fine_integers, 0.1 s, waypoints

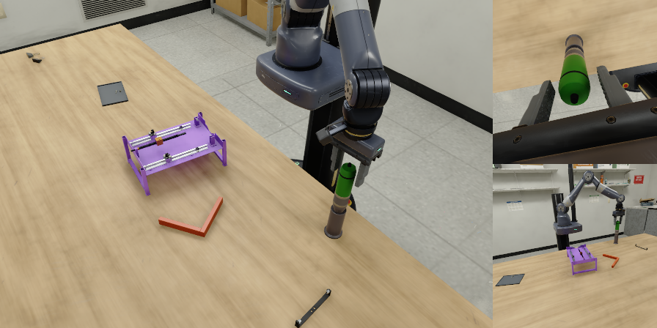R 342 474 215, -2 -1 -100, 8 -100 0, 58. Base. Camera 931 858 842, -45 -59 -67, -79 61 1
34214,47422,21470,31344,1285,-256,5772,0,0,0

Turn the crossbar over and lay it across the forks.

34105,47348,26646,31386,1167,-274,5772,7,56,1
